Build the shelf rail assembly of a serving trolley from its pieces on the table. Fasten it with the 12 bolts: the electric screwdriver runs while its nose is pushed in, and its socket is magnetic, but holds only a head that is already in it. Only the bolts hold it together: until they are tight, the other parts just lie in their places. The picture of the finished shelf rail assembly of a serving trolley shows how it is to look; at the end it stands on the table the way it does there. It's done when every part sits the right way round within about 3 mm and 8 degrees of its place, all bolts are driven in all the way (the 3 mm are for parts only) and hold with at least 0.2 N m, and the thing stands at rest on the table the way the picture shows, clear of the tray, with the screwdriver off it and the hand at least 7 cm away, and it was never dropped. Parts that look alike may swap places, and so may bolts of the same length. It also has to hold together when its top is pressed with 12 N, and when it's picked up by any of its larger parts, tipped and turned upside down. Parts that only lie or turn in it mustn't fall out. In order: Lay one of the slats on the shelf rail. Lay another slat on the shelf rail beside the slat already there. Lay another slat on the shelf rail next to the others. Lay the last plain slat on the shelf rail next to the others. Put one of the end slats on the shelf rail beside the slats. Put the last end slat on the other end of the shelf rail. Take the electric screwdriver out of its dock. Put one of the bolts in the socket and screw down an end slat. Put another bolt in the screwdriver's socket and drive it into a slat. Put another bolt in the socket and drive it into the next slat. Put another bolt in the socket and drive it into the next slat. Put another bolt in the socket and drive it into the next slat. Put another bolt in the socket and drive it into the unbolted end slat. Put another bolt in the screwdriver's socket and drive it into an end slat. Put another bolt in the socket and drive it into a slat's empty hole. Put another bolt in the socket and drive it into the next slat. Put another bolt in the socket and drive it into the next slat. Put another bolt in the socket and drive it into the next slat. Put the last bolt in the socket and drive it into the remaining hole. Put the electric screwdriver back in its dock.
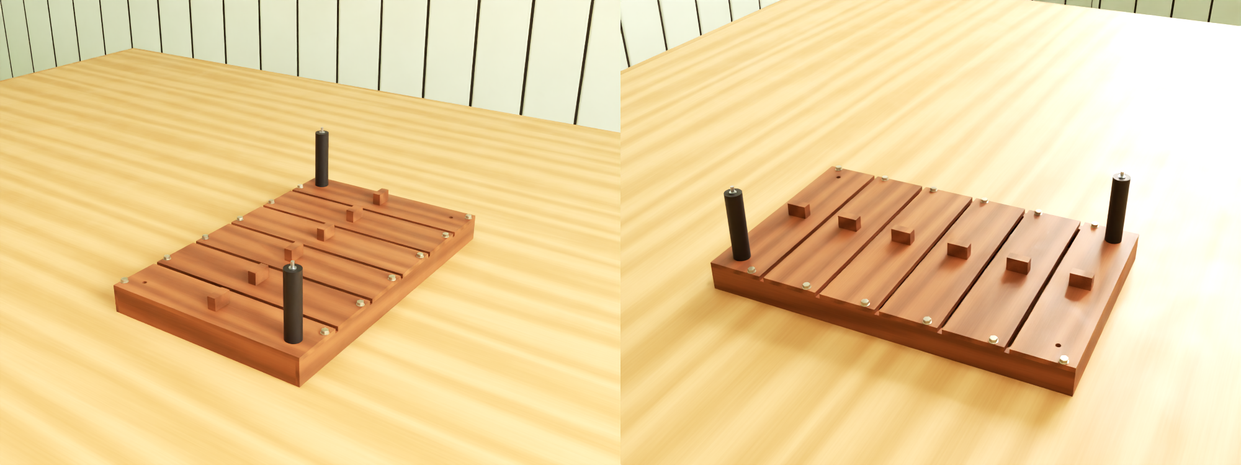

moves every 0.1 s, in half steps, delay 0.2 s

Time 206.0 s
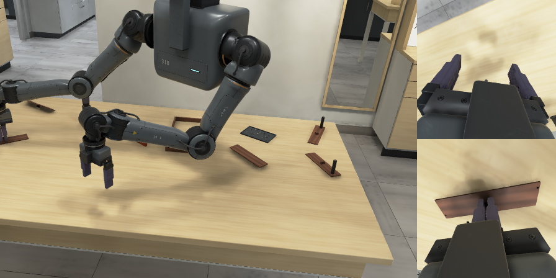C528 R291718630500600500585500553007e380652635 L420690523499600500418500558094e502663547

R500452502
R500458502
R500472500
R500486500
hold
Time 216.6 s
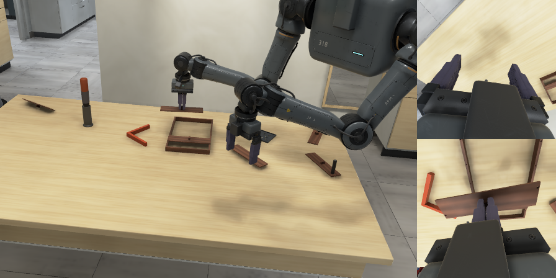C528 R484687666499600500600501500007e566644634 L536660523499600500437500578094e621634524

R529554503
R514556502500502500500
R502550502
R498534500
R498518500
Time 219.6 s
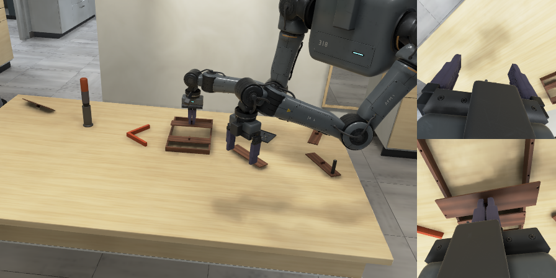C528 R493705667500600500600500494007e577646632 L536660523499600500437500578094e621634524

R499504472
R498506468
R498508466
R499514472500500502500
R498518480
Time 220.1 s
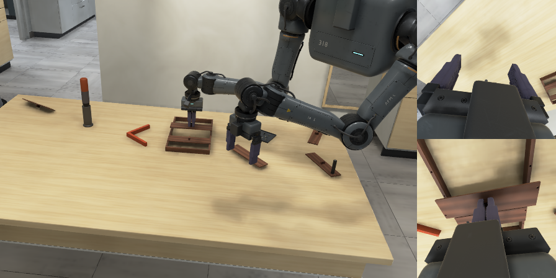C528 R493706661500600500600500494007e578646631 L536660523499600500437500578094e621634524

R499520490
R500518498
R500516500
R498512500
R498508500
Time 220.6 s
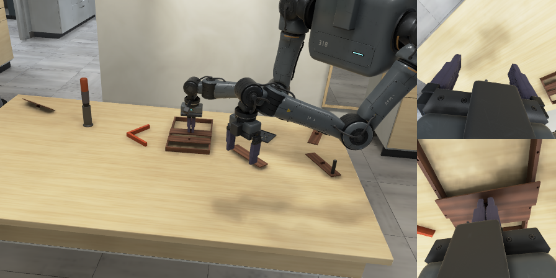C528 R493711657500600500600500495007e579646631 L536660523499600500437500578094e621634524

hold
R500502502
hold
R500500500
hold
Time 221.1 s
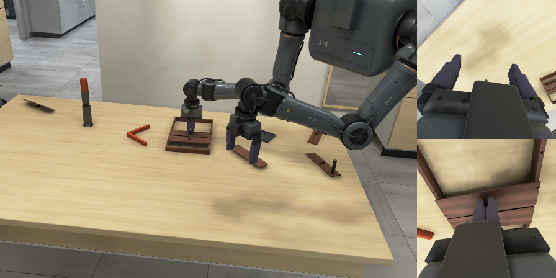C528 R492713657499600500600501494007e579646631 L536660523499600500437500578094e621634524

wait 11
R500500498500502500500
hold
hold
hold
hold
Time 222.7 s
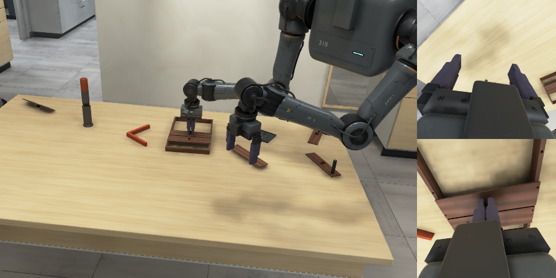C528 R492713656499600500600501494007e579646631 L536660523499600500437500578094e621634524

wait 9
R498500500500500500514
hold
hold
hold
hold
hold
R502496500
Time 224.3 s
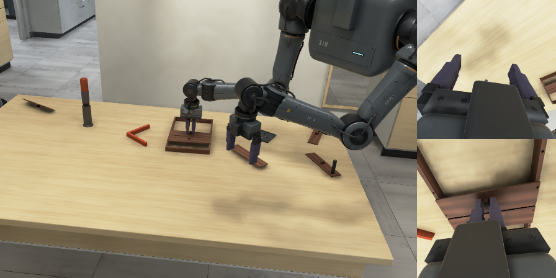C528 R492713656499600500600501494021e579646631 L536660523499600500437500578094e621634524

R502490500
R500476500500500500505
R498454500
R498438500
R500428500
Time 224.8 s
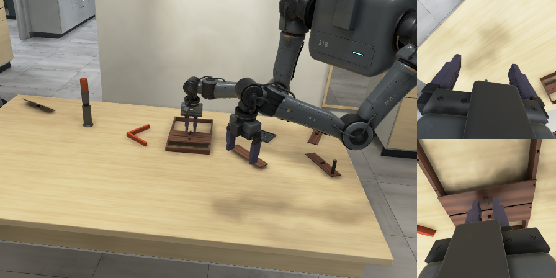C528 R492709656499600500600501494026e579646630 L536660523499600500437500578094e621634524

R500432500
R500450500e491500491
R500470500
hold
hold
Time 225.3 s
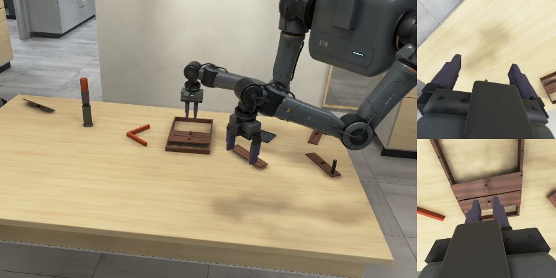C528 R492692657499600500600501494026e579646629 L536660523499600500437500578094e621634524

hold
R498500500
hold
hold
hold
hold
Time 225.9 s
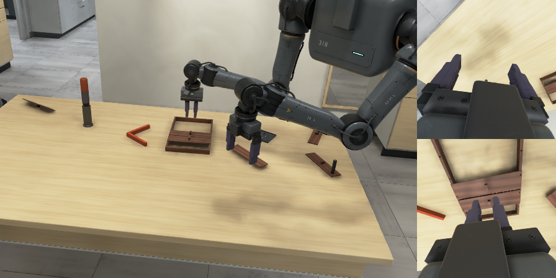C528 R492691657499600500600501494026e578646629 L536660523499600500437500578094e621634524

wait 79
B500499498
B501494488
B502487471
B502479455
B503474444
B503473442
B503475447
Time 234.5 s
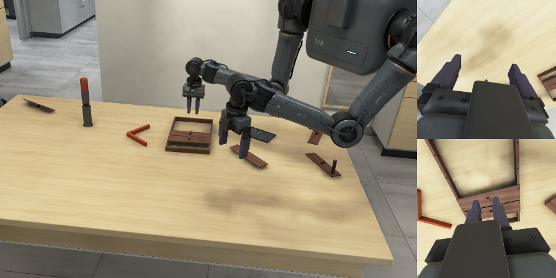C528 R495691671499600500599501486026e578646637 L527660535499600500443500582094e612634529

B502481459
B501489476
hold
hold
hold
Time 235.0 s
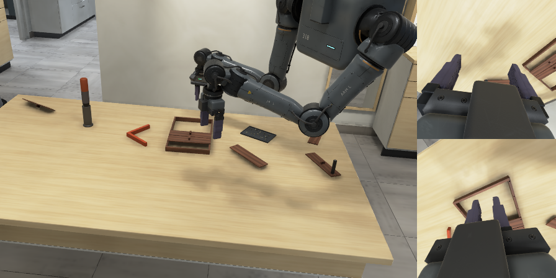C528 R503691704499600500595501469026e579646654 L512660564499600500459500591094e594634542

hold
hold
hold
hold
hold
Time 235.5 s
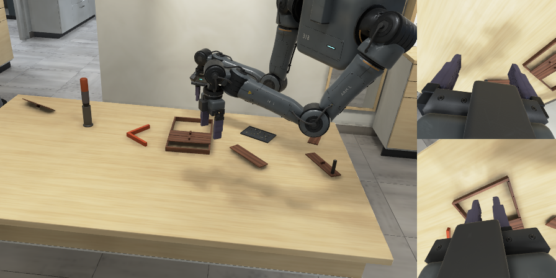C528 R503691703499600500595501469026e579646654 L512660563499600500458500591094e594634542

hold
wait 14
R500500496500498500500 L500500500500500500474
R496500486500492500500
R495500470500482500500
R490500449500470500500
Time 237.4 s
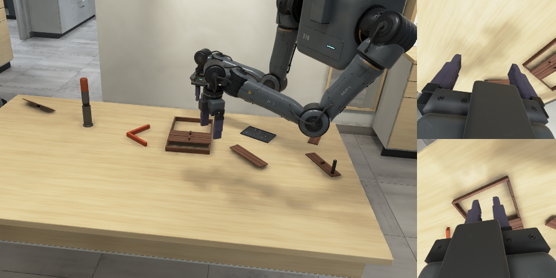C528 R503691702499600500595501470026e579646654 L512660563499600500458500591094e594634542

R486502429500460500500
R482502414500452500500
R479500404500446500500
R478500402500442500500
R481500404498442500500
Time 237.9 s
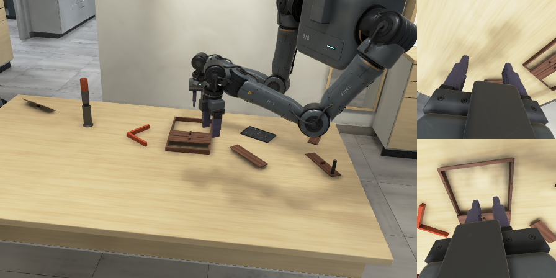C528 R499692683499600500600501506026e582646650 L512660563499600500458500591068e594634542

R483498405498444500500
R481496404500444500500
R479498404500442500500
R477500406498444500500
R479500404498444500500
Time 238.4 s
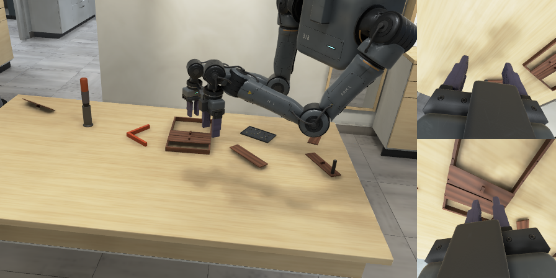C528 R494691656499600500581500558026e583646647 L512660563499600500458500591068e594634542

R481500408500446500500
R485500419500452500500
R487500437498462498500
R491498457498474500500
R495498474500486500500
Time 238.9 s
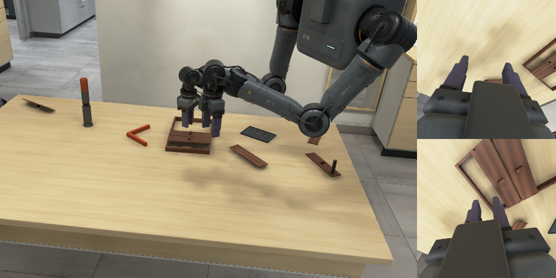C528 R489691632500600500543500590026e577646644 L512660563499600500458500591068e594634542

R499500490500494500500
hold
hold
hold
hold
hold
